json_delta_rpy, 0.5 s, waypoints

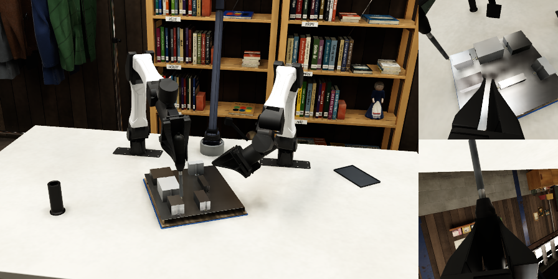R 527 -28 218, 81 45 -38, -48 88 2, 32. L 398 62 151, 11 -78 -61, -97 4 -22, 10. Camera 1689 208 791, -91 -12 -40, -14 99 2

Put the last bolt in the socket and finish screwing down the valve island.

{"right": {"position": {"x": 15.6, "y": -5.6, "z": -42.1}, "rotation": {"roll": -2.3, "pitch": 2.3, "yaw": 0.2}, "grip": 0.30}}
